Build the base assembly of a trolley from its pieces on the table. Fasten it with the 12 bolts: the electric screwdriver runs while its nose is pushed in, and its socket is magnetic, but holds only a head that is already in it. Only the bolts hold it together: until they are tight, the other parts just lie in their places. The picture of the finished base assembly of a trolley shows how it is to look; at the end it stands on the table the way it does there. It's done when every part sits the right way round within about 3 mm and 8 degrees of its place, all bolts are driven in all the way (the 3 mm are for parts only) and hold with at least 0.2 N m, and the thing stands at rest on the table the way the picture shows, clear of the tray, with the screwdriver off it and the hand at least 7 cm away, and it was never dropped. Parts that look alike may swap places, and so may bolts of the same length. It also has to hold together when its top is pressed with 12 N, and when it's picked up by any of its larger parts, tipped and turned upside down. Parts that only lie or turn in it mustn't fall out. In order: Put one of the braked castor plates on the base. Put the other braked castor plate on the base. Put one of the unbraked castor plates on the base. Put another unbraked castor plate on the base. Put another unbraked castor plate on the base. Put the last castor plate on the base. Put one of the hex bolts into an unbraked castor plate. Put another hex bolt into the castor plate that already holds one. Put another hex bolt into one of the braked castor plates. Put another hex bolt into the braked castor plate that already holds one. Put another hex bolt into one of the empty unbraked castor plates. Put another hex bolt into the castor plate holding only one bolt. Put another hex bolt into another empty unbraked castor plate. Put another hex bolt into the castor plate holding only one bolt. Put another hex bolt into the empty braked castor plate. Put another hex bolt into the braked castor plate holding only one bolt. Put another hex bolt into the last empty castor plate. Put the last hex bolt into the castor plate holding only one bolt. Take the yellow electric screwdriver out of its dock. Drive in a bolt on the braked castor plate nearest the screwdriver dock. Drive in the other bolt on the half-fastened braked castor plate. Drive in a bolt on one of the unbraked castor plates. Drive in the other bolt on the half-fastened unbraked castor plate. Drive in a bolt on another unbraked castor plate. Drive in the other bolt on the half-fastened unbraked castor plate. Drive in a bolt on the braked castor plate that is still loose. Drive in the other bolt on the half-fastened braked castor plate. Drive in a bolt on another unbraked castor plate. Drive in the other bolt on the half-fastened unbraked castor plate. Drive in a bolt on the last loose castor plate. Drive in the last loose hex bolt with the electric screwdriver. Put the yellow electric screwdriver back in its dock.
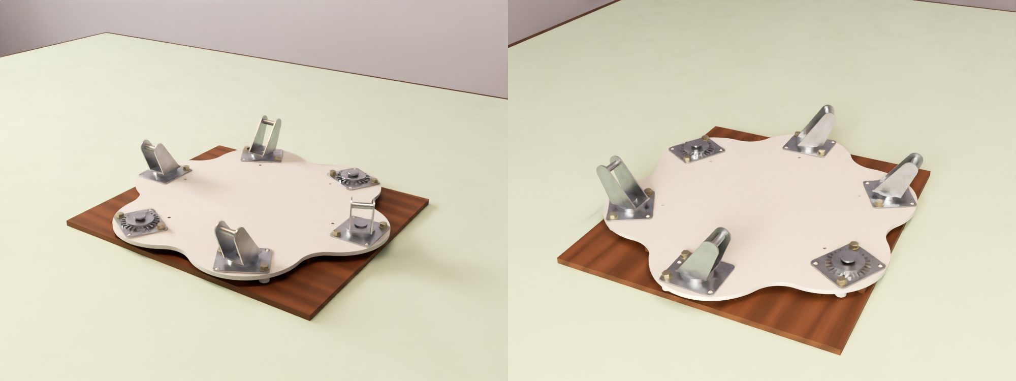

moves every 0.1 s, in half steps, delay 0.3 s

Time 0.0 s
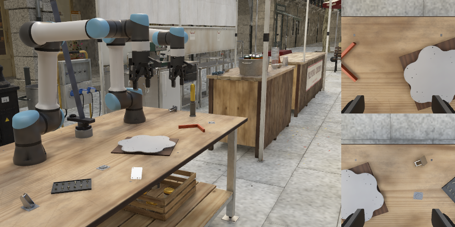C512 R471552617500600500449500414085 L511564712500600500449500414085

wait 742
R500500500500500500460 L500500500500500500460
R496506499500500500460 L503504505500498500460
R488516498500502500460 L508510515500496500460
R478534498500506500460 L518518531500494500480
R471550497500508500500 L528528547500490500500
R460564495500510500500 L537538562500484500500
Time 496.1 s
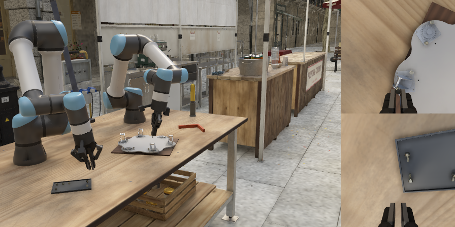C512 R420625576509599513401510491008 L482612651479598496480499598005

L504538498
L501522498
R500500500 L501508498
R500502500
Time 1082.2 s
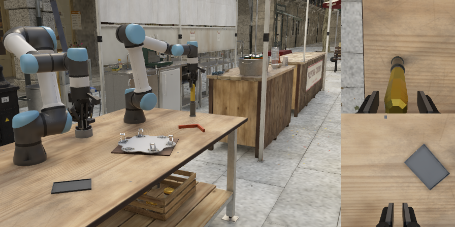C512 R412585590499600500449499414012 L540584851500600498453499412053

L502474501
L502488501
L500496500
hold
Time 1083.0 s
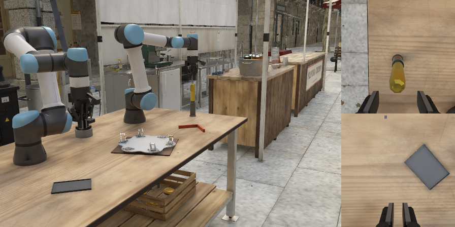C512 R412585590499600500449499414012 L541573852500600498453498412053

hold
hold
hold
hold
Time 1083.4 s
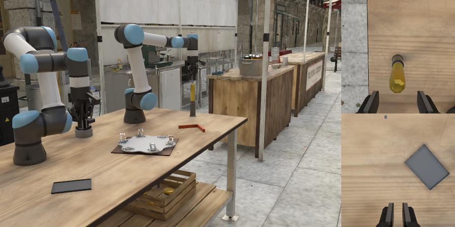C512 R412585590499600500449499414012 L541573852500600498453498412053

hold
hold
hold
hold
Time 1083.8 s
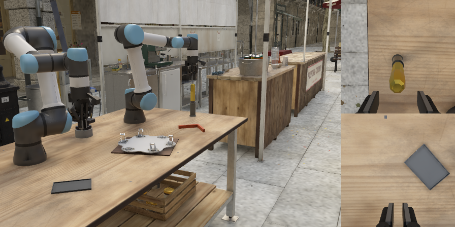C512 R412585590499600500449499414012 L541573852500600498453498412053

done
